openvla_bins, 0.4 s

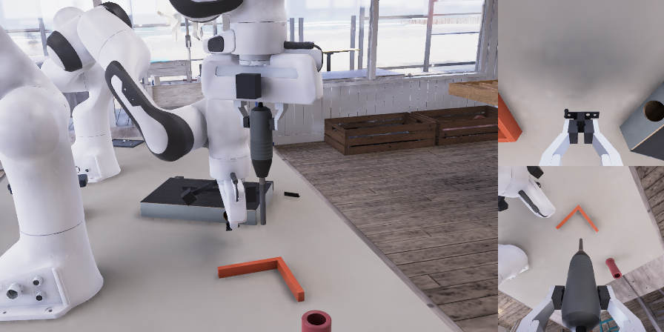R 20 -74 753, 3 95 31, 89 11 -43, 38. L -36 121 1027, 4 95 30, -16 -29 94, 7. Camera 486, -4 -95 -31

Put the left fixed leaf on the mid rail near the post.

128 128 128 128 128 128 0 94 99 162 132 213 156 0
